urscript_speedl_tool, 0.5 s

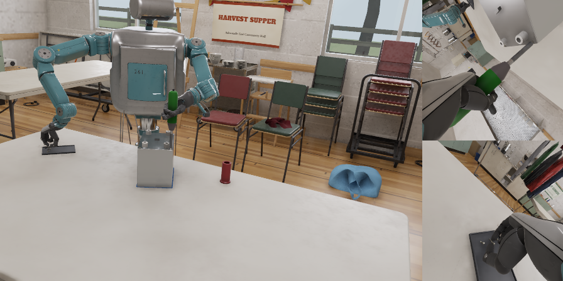R -714 674 1682, 0 100 0, -88 0 48, 3, tips 18 34 107, 18 60 108, 7 44 74. L -118 381 1335, -8 17 -98, 98 -15 -11, 0, tips 18 -62 117, 22 -68 124, 5 -38 120. Base. Camera 1459, 2 33 94, 100 -7 0

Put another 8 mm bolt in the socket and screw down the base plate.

speedl(in_tool([0.000, 0.000, 0.000, 0.00, 0.00, 0.00]), a=5) # right
rq_move(248) # right
set_thumb([0.000, 0.000, 0.000]) # right
set_index([0.000, 0.000, 0.000]) # right
set_middle([0.000, 0.000, 0.000]) # right
speedl(in_tool([0.001, -0.001, 0.005, 0.00, 0.00, 0.00]), a=5) # left
rq_move(255) # left
set_thumb([0.000, 0.000, 0.000]) # left
set_index([0.000, 0.000, 0.000]) # left
set_middle([0.000, 0.000, 0.000]) # left
set_base([0.000, 0.000, 0.000])
